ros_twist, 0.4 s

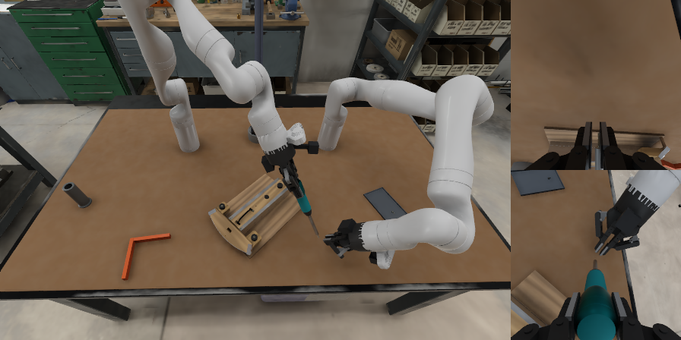R 495 92 249, 31 43 -84, 95 -11 30, 34. L 581 212 86, -32 -42 -85, 79 -61 0, 8. Camera 879 -33 772, -65 1 -76, 2 100 0

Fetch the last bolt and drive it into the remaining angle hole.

right_twist: {linear: {x: -0.113, y: -0.022, z: 0.062}, angular: {x: -0.30, y: 0.23, z: 0.00}}
right_gripper: {position: 0.000}
left_twist: {linear: {x: -0.073, y: 0.183, z: 0.015}, angular: {x: 0.26, y: -0.22, z: -0.02}}
left_gripper: {position: 0.009}
